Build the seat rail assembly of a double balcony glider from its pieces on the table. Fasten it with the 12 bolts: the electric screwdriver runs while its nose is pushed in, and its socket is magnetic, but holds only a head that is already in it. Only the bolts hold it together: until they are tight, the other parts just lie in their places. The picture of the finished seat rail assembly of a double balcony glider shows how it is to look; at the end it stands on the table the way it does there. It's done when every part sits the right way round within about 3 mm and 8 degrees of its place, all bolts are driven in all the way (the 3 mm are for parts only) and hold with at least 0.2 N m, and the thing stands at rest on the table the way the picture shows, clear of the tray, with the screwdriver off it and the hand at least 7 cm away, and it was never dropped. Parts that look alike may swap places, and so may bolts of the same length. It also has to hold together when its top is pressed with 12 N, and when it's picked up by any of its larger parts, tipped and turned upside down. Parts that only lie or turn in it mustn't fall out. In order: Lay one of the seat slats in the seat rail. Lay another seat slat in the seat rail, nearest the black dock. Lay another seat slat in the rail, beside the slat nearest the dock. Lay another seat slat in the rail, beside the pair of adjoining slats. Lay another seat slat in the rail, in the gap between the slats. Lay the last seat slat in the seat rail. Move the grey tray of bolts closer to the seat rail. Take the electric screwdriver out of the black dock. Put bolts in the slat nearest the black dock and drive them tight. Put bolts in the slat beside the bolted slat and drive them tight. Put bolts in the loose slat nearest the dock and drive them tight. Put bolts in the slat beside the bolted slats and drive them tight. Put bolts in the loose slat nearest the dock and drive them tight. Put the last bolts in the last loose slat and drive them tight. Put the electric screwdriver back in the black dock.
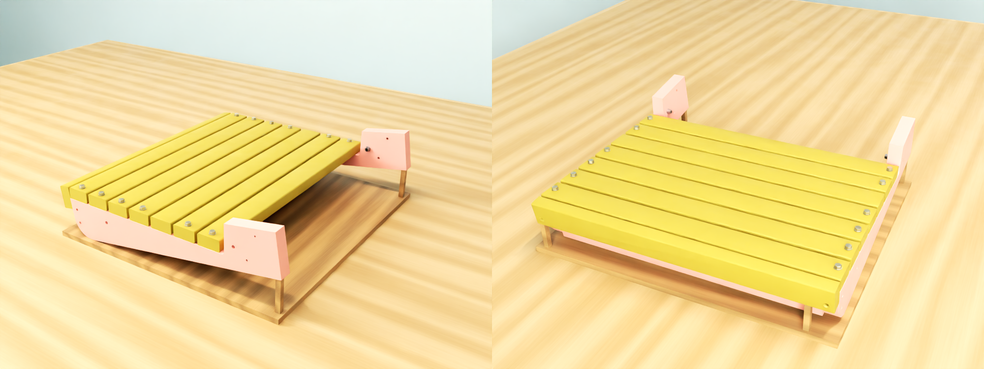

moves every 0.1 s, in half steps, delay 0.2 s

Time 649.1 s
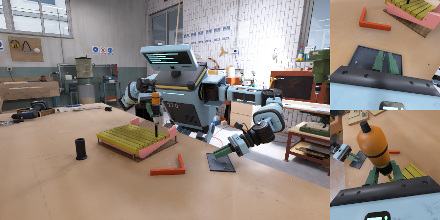C513 R489555456531556423407500463035e437557558 L551594436414550509510501599013e639543492

R487500497
R491502498
R494502501
R497502500
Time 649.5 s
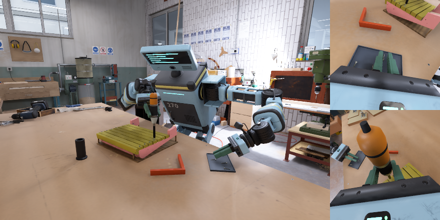C513 R486555455531556423407500463035e436558558 L551594436414550509510500599013e639543492

R500502500
R501502498
hold
hold
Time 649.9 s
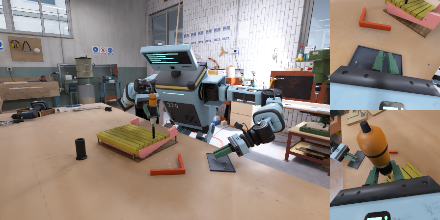C513 R486556455531556423407500463035e436558558 L551594436414550509510501599013e639543492

hold
hold
hold
hold
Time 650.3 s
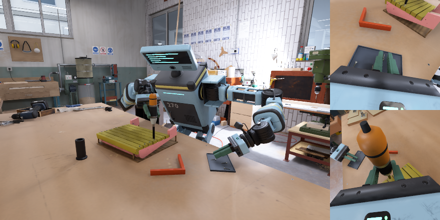C513 R486556455531556423407500463035e436558558 L551594436414550509510501599013e639543492

hold
hold
hold
hold
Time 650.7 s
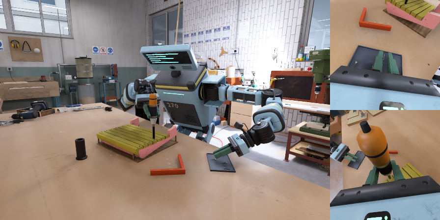C513 R486556455531556423407500463035e436558558 L551594436414550509510501599013e639543492

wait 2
R499500502
hold
R500498503
R502496501
hold
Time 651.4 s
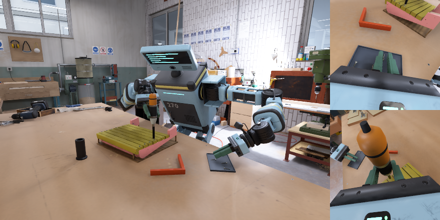C513 R486556455531556423407501463035e436558559 L551594436414550509510501599013e639543492

hold
R502498501
R502500501
hold
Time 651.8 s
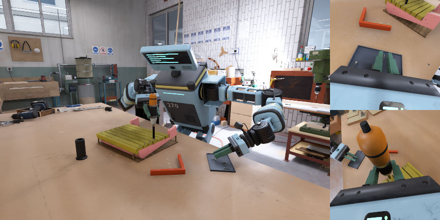C513 R486556455531556423407500463035e436558558 L551594436414550509510501599013e639543492

hold
hold
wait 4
R500502500
hold
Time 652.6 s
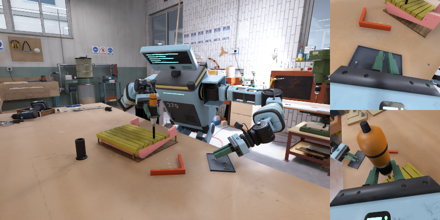C513 R486556455531556423407500463035e436558558 L551594436414550509510501599013e639543492

hold
hold
hold
hold
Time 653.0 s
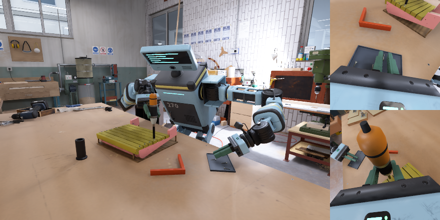C513 R486556455531556423407500463035e436558558 L551594436414550509510501599013e639543492

hold
R500504500
R500506500
R500508500
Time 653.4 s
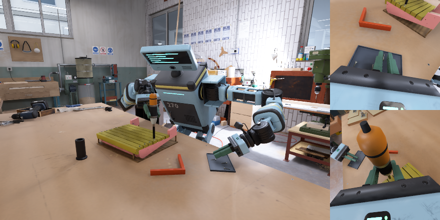C513 R486556455531556423407500463035e436558559 L551594436414550509510501599013e639543492

R500510500
hold
hold
hold
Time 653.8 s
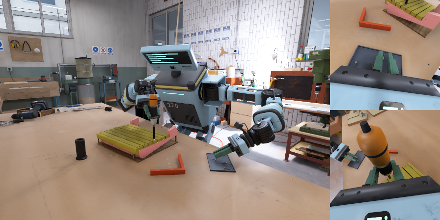C513 R487556455532555423407501463035e436559559 L551594436414550509510501599013e639543492

R497506500
R497502500
R500500500
R500500500
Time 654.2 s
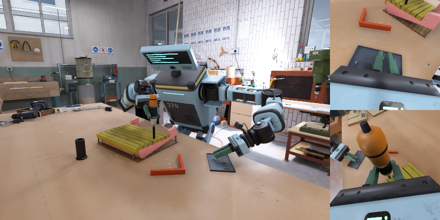C513 R487556455531555422407500463035e435559559 L551594436414550509510501599013e639543492

hold
hold
hold
hold
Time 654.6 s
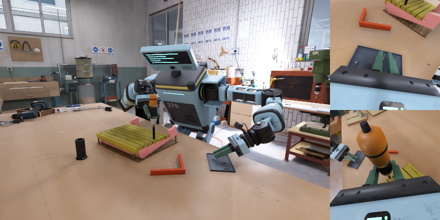C513 R486556455531555423407500463035e436559559 L551594436414550509510501599013e639543492

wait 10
R498500499
R497500498
R497500498
R500498497
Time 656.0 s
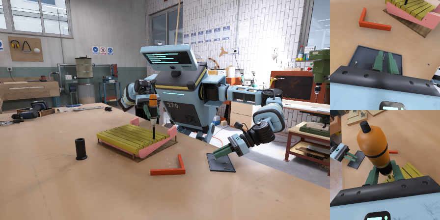C513 R486556455531556423407500463035e436558558 L551594436414550509510501599013e639543492

R503498500
R504500501
R503500502
R502500504
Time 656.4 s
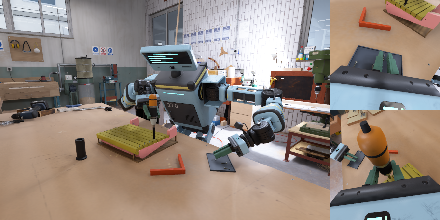C513 R486556455531556423407500463035e436558558 L551594436414550509510500599013e639543492

hold
R501500506
R499500504
R498500503
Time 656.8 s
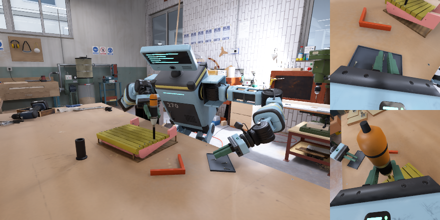C513 R487556455531556423407500463035e436559559 L551594436414550509510501599013e639543492

hold
R496500502
R497500500
R497500498
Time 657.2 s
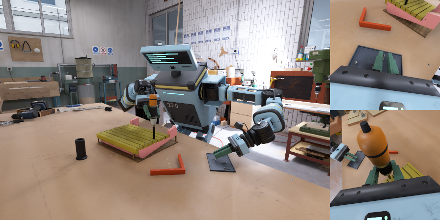C513 R486556455531555423407500463035e435559559 L551594436414550509510500599013e639543492

hold
R501500498
R503500500
R504500501
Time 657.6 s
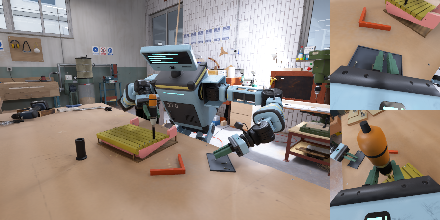C513 R486556455531556423407501463035e436558559 L551594436414550509510501599013e639543492

hold
R502500504
hold
R499500504
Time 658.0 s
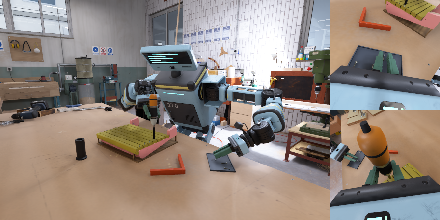C513 R487556455531556423407500463035e436558558 L551594436414550509510501599013e639543492

R498500503
R496502502
R497500500
R498500499
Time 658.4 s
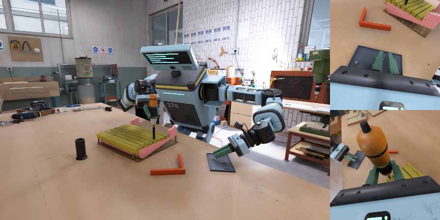C513 R486556455531555423407500463035e435559559 L551594436414550509510500599013e639543492

R501500498
hold
R503500500
R502500501
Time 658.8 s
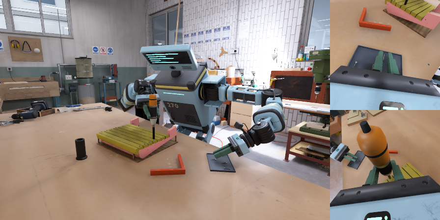C513 R486556455531556423407500463035e436558559 L551594436414550509510501599013e639543492

R500500503
hold
hold
R499500502
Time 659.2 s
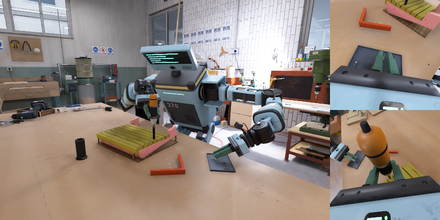C513 R487556455531556423407500463035e436559559 L551594436414550509510501599013e639543492

hold
R497500500
R500500500
hold
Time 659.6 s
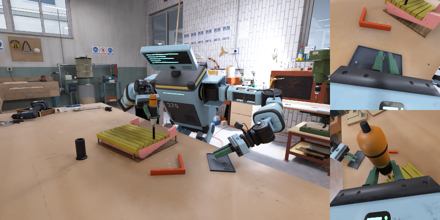C513 R486556455531555423407500463035e436559559 L551594436414550509510501599013e639543492

hold
hold
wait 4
R500502500
R500506500
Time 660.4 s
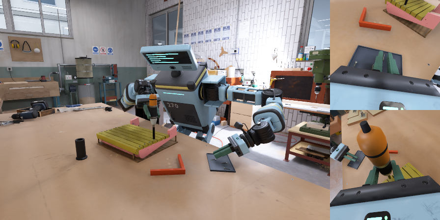C513 R486556455531556423407500463035e436559559 L551594436414550509510501599013e639543492

R499508502
R499508502
R500508500
hold
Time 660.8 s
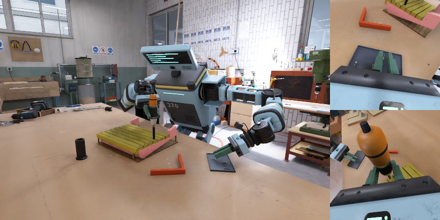C513 R486557455531555423407500463035e435559559 L551594436414550509510501599013e639543492

R500508500
hold
hold
R500508500
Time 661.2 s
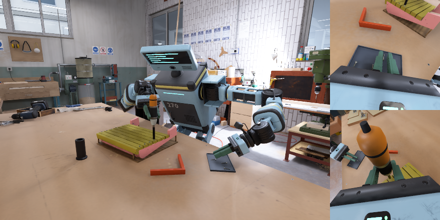C513 R486557455531555422407500463035e436559559 L551594436414550509510501599013e639543492

hold
R500508500
hold
R500508500
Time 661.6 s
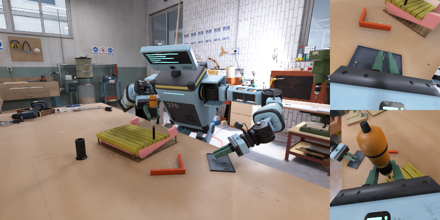C513 R486557455531555422407500463035e436559559 L551594436414550509510501599013e639543492

hold
R500508500
hold
R499508502
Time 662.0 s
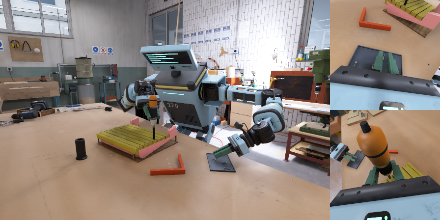C513 R486557455531555423407500463035e436559559 L551594436414550509510501599013e639543492

hold
R500508500
R500508500
hold
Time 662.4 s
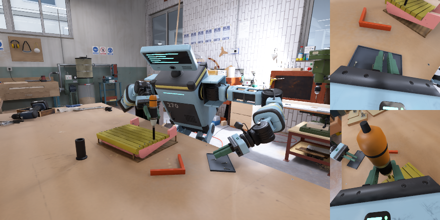C513 R486557455531555422407500463035e435560559 L551594436414550509510501599013e639543492

hold
hold
hold
hold
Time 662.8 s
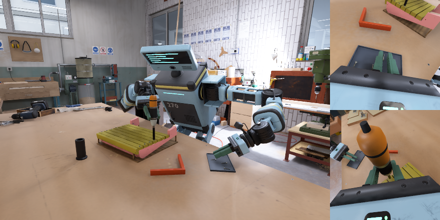C513 R486558455531555422407500463035e435560559 L551594436414550509510501599013e639543492

hold
R500508500
R500510500
hold
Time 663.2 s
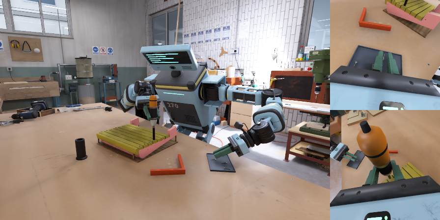C513 R486558455531555422407500463035e435560559 L551594436414550509510501599013e639543492

hold
hold
R500510500
hold
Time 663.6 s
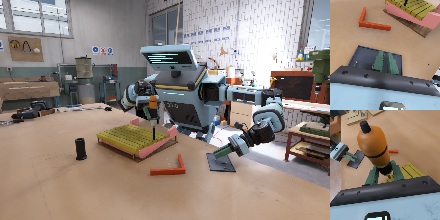C513 R486558455531555422407500463035e436560559 L551594436414550509510501599013e639543492

hold
hold
hold
R500510500
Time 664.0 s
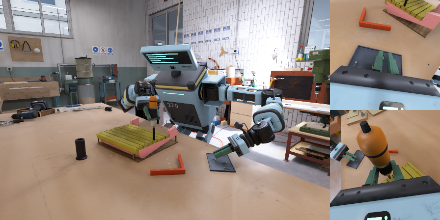C513 R486558455531555422407500463035e436560559 L551594436414550509510501599013e639543492

hold
hold
hold
R500510500
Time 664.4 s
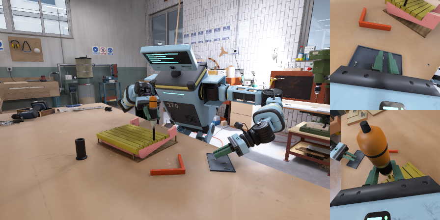C513 R486558455531555422407500463035e436560559 L551594436414550509510501599013e639543492

hold
hold
R500510500
hold
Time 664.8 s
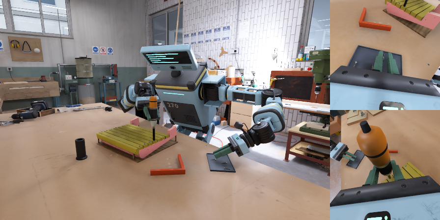C513 R486559455531555422407500463035e435560559 L551594436414550509510501599013e639543492

hold
R499510502
hold
hold
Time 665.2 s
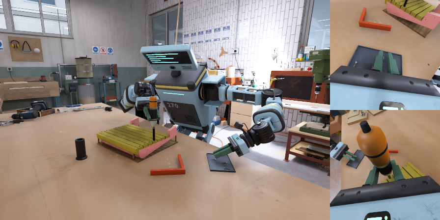C513 R486559455531555422407500462035e435560559 L551594436414550509510501599013e639543492

R500510500
hold
hold
hold
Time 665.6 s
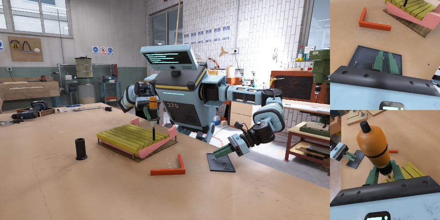C513 R486559455531555422407500463035e435561559 L551594436414550509510501599013e639543492

hold
hold
hold
hold
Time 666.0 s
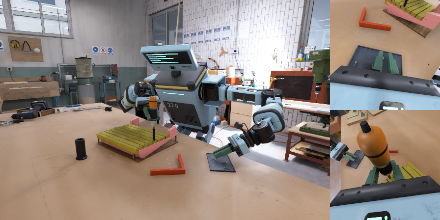C513 R486559455531555422407500463035e435561559 L551594436414550509510501599013e639543492

hold
R500498500
R497482500
R494474505503502500500
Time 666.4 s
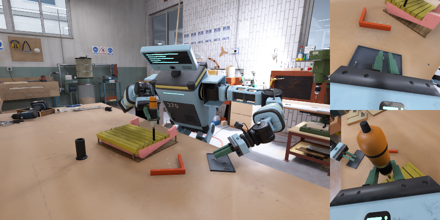C513 R486558455531555422407500463035e435560559 L551594436414550509510501599013e639543492

R489464511502506501500
R471468525499514502500
R449480537500522500500
R432486549500528500500
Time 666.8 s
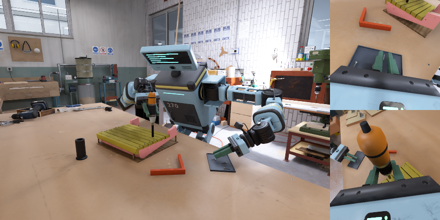C513 R483553458527556422405500468035e433557560 L551594436414549509510501599013e639543492

R428488558500532500500
R424490563500534500500
R421494563500534500500
R417494565500536500500
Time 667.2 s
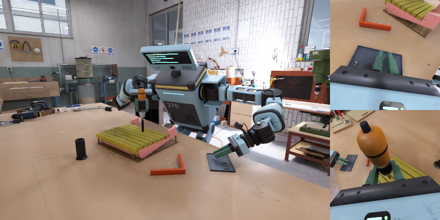C513 R468551469508556418400500490035e423559568 L551594436414549509510501599013e639543492

R414496565501536498500
R416494564503536500500
R415494561502536501500
R416494564500536500500
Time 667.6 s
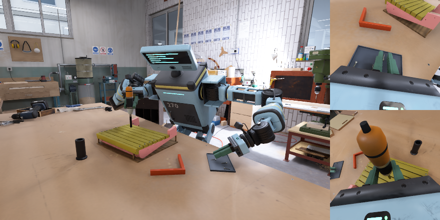C513 R450550484486557419401501517035e415560578 L551594436414549509510501599013e639543492

R418498568500536500500
R427500562500532500500
R436506554502528501500
R451512541502520501500
